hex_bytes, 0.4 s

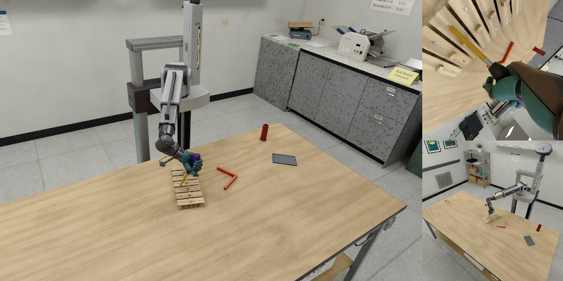R 6 902 1074, 71 35 -62, 39 53 75, 0, tips 36 64 103, 19 32 73, 5 29 74, -8 26 68, -20 28 66. Base. Camera 1815, 4 55 84, 100 -6 0

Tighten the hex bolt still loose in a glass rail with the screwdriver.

74B74D7E6A997A69F8FFF800800800800800800800800800800800800800800800800800800
